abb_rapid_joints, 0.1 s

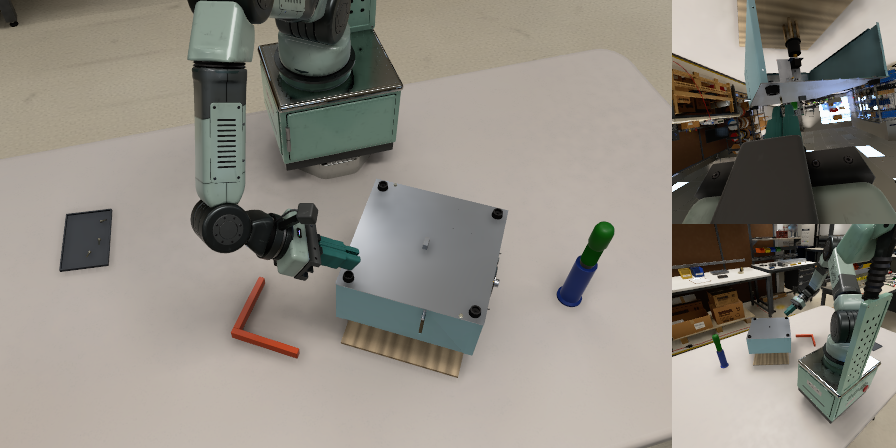R joints 37 48 10 96 48 70 39, 476 -98 239, 12 83 -54, -99 14 0, 5. Camera 1046 -285 1085, -60 17 -78, 27 96 0
MoveAbsJ [36.9,47.9,10.4,96.4,48.0,70.3,38.7], vmax, fine, tool0;
g_MoveTo 4.7;

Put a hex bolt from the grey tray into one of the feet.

MoveAbsJ [36.4,49.4,10.5,94.6,48.1,70.0,38.9], vmax, fine, tool0;
g_MoveTo 0.3;
